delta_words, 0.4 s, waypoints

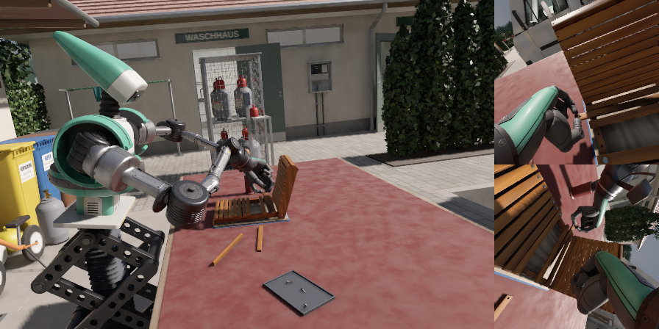R 42 367 1165, 58 78 -21, 20 11 97, 0, tips 21 44 80, 18 46 124, 6 43 74, -10 40 66, -22 38 60. L 32 443 1348, 13 95 -27, -98 8 -21, 2, tips 17 -34 106, 18 -58 108, 7 -45 63, -10 -43 56, -22 -42 51. Base. Camera 481, -2 22 97, 100 9 0

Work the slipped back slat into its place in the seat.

Rt499501500i499501500m500500500r500500500l500500500 L right 0 open 2t500502500i500498500m500500500r500500500l501501501 B500500500
